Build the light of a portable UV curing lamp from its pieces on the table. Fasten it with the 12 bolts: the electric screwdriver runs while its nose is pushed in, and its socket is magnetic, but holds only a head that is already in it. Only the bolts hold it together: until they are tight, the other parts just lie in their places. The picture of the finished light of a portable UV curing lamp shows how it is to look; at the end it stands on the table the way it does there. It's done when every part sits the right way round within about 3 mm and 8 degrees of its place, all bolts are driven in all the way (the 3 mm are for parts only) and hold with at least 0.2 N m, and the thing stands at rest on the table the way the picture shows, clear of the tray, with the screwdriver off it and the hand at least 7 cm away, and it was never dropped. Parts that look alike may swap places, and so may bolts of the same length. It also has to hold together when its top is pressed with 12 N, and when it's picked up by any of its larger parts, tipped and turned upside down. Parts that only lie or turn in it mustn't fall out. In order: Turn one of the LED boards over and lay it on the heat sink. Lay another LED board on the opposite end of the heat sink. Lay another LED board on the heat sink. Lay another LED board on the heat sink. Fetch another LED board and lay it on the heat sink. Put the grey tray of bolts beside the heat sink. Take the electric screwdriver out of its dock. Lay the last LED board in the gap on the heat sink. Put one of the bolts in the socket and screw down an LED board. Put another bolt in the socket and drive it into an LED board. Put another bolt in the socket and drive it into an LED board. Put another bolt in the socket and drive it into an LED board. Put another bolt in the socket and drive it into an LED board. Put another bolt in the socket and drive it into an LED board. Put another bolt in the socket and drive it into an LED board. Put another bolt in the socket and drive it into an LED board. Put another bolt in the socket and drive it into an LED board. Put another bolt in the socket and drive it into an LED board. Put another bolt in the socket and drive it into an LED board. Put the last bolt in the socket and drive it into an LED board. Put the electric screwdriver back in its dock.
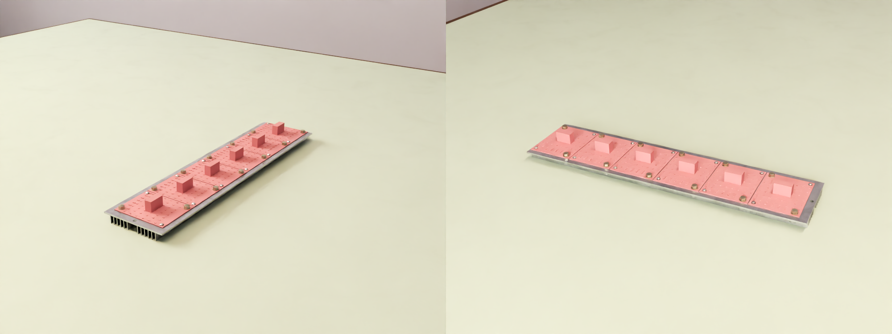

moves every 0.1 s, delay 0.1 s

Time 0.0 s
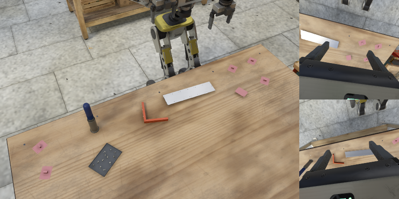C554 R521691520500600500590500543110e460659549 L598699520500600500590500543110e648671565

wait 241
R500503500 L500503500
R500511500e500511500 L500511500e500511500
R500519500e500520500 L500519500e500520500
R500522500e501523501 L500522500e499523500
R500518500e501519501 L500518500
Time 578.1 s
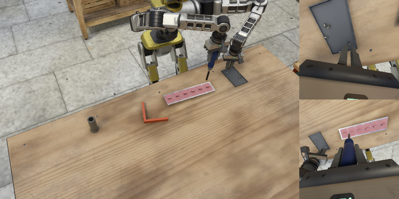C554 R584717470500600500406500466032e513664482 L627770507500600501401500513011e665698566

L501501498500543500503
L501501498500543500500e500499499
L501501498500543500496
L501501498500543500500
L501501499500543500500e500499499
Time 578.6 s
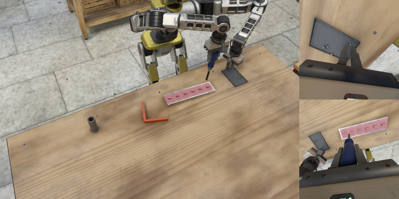C554 R584717470500600500406500466032e513665482 L628771506500600501441499580009e665698565

L501501499500543500500
L501501498500543500500
L501502498500543500500
L501501498500543500500e500498499
L501501499500543500500
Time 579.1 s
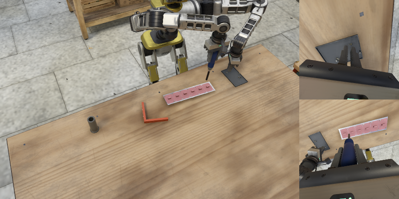C554 R584717470500600500406500466032e513664482 L628772505500600500517500599009e665698564

L501501498500543501500
L501502498500541501500
L501503498500538500500
L501505499500531500500e499499497
L500506499500523500500
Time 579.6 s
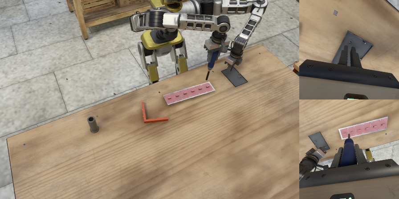C554 R584717470500600500406500466032e513664482 L629773504500600500579500561009e665699563

L500505500500513500500
L500504501500506500500
L500503501
hold
hold
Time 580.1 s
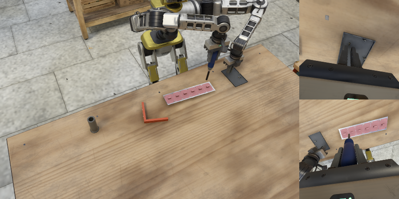C554 R584717470500600500406500466032e513665482 L629775504500600501589500546009e665699563

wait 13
L500502499
L499504499
L499505499
L500505500
L500506500
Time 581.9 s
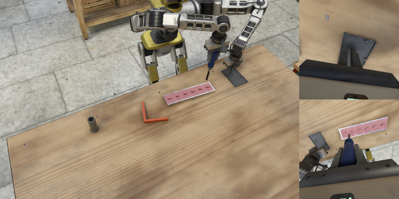C554 R584717470500600500406500466032e513665482 L628776504500600500589500546009e665699562

L500506500
L500506500
L501504500
hold
L500502500500500500491
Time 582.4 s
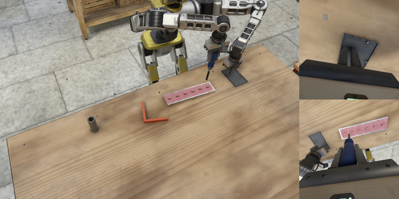C554 R584717470500600500406500466032e513665482 L629779504500600500589500546009e665700561

hold
hold
R500499500
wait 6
L500500500
L500497500
L499492500501498500500
L497486498502495501500
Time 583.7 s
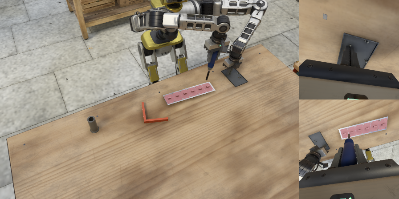C554 R584717470500600500406500466032e513665482 L629779504500600501589500546001e665700561

L493482494503491502500
L486481489506483504500
L480482485508474507500e493490476
L475485481510466510500
L471487478510462514500
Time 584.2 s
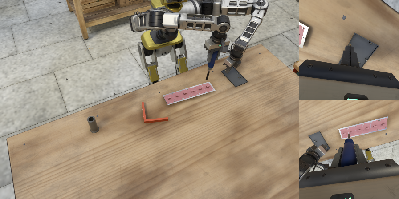C554 R584717470500600500406500466032e513664482 L623770499492599508574500568001e663696555

L469489477508461517500
L470490477507464520500
L472491477506470525500e501511498
L473493477504476531500
L475494477502482537500
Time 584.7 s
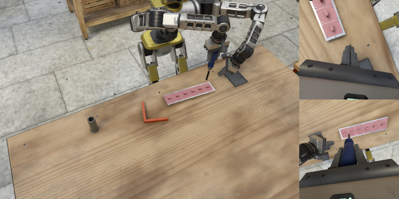C554 R584717470500600500406500466032e513664482 L607764487453588508516500599001e661699547

L477495478500487541500
L478496478498490543500
L477497480496491542500
L478498482495491537500
L481498486495493529500e489536495
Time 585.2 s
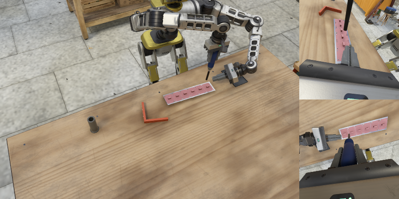C554 R584717470500600500406500466032e513664482 L594761475406533492491499600001e660719547

L484498490496495520500
L488499494498497512500
L492499497499499505500
L495499499
L498500500500500500500
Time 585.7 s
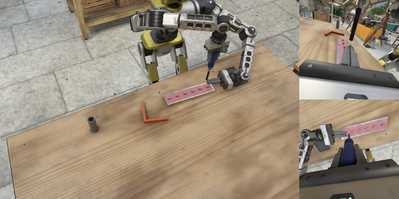C554 R584717470500600500406500466032e513664482 L586760470401500483483500599001e655732544

hold
hold
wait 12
L498499500500500500509
L495499499
L493498499
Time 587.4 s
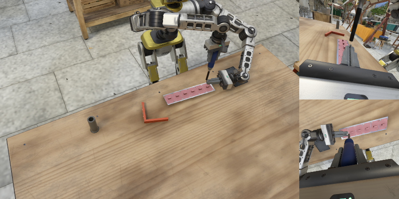C554 R584717470500600500406500466032e513664482 L585760470401500483483500599002e655732544

L494497499500500500509
L496496499
L498495499
L499495500
L500495500
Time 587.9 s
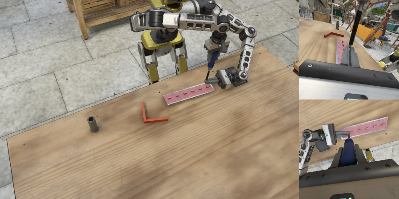C554 R584717470500600500406500466032e513664482 L583758470401500483483500599002e655732544

L501495500499500501509
L501496500
L501496500
hold
L501495501
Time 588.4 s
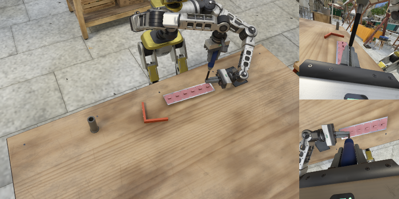C554 R584716470500600500406500466032e513664482 L583757470401500483483500599003e655731544

L501495501
L501495500
hold
L500496499500500501500
L499497500
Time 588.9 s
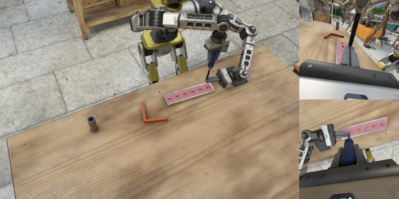C554 R584716470500600500406500466032e513664482 L584756470401500483483500599003e656731545

L498498500
L499500500
L500501500
L500501500
L500501500
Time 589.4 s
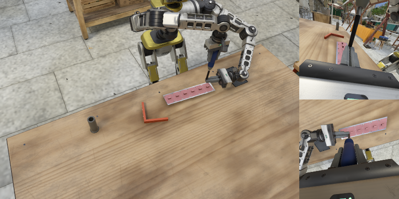C554 R584716470500600500406500466032e513664483 L583756470401500483483500599003e655731544

hold
hold
hold
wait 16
L500499500500500500514
L500499500500500500509
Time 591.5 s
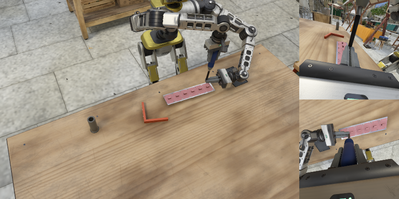C554 R584716470500600500406500466032e513664482 L583756470401500483483500599003e655731544

hold
hold
hold
L502502501
L504503501
L506504502500500498500
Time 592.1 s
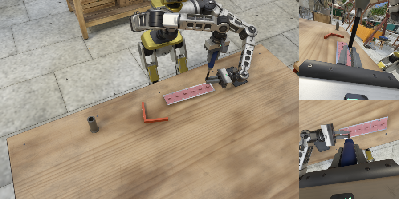C554 R584717470500600500406500466032e513664482 L584756470401500483483500599012e655731544

R499500499 L505505502501500497500
R497503498 L503503501
R494507495 L500503500500499498500
R490513491 L497506500501498492500e504489500
R486519489 L494510500503498485500
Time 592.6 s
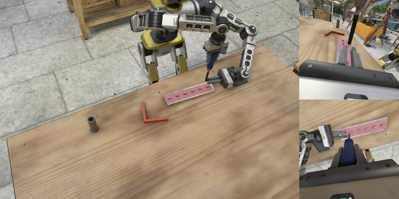C554 R583719469500600500406500466032e511665481 L586758470402503483483500598012e656731545

R484523487 L491513500504497480500
R484525487 L489514500505496478500
R487523490 L488514500506496477500
R491518493 L489514499505497479496
R495513496 L493514500504498484500
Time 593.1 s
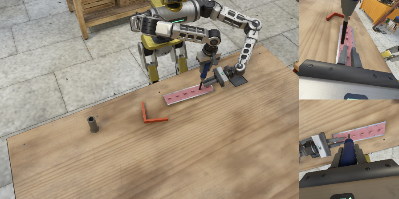C554 R575731463500600500406500466032e504669476 L581765470410539479477500597012e658718543

R499510499 L496514501503498490488
R500506500 L498512501501499495500
R500503500 L499510500
L500507500
L500504500
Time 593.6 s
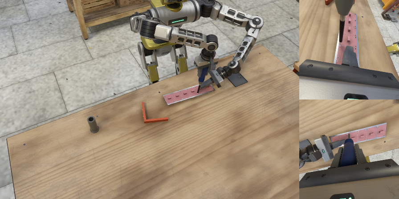C554 R574736462500600500406500466032e503671474 L578772471419554478474500597000e657713539

hold
hold
hold
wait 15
R501500499
hold
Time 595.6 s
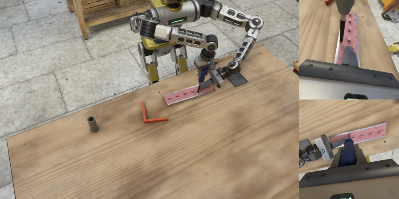C554 R574736462500600500406500466032e503671474 L578772470419554478474501597000e657714539

R500501500
R500501500
R501501500
R501501500
R500502500
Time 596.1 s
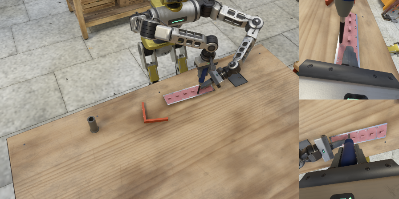C554 R574737462500600500406500466032e504672474 L578772470419554478474501597000e657714539

R500502500
hold
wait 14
R500500499
R500502499
R499503499
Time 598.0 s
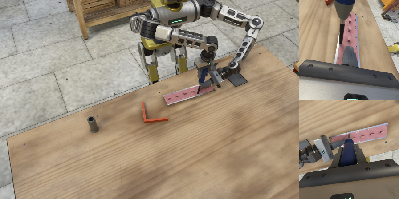C554 R574738462500600500406500466032e504672474 L578772470419554478474501597000e657714539

R499504500
R500505500
hold
R500504500
hold
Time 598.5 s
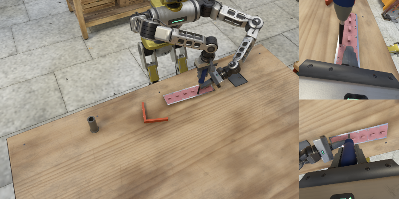C554 R574739462500600500406500466032e504672474 L578772470419554478474501597000e657714539

hold
hold
hold
hold
R500505499
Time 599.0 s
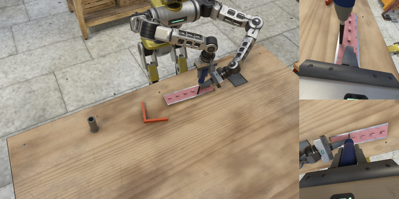C554 R574739462500600500406500466032e504672474 L578772470419554478474501597000e657714539

hold
hold
hold
hold
hold
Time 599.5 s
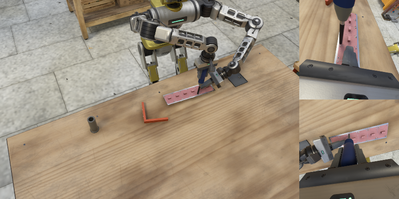C554 R574739462500600500406500466032e504673474 L578772470419554478474501597000e657714539

hold
hold
hold
hold
R499505500
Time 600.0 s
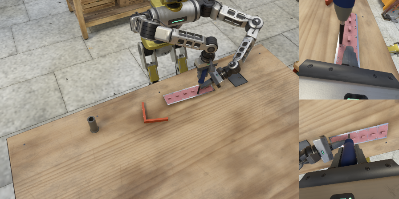C554 R574739462500600500406500466032e504673474 L578772470419554478474501597000e657714539

hold
R500505499
hold
hold
R500505500
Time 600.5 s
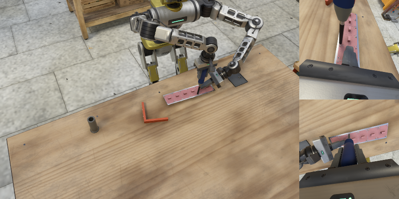C554 R574739462500600500406500466032e504673474 L578772470419554478474501597000e657714539

hold
R500505500
hold
hold
hold
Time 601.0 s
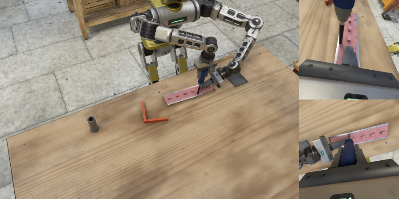C554 R574740462500600500406500466032e504673474 L578772470419554478474501597000e657714539

hold
R500505500
hold
hold
hold
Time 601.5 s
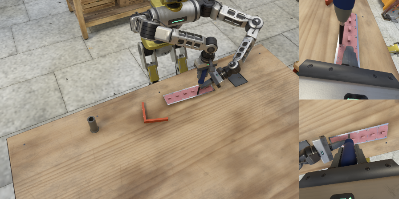C554 R574740462500600500406500466032e504673474 L578772470419554478474501597000e657714539

hold
hold
hold
hold
hold
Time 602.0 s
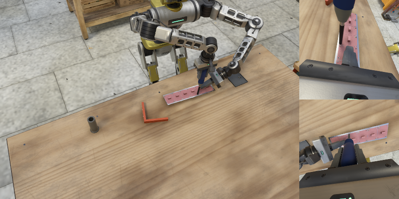C554 R574740462500600500406500466032e504673474 L578772470419554478474501597000e657714539

hold
hold
R500505500
hold
hold
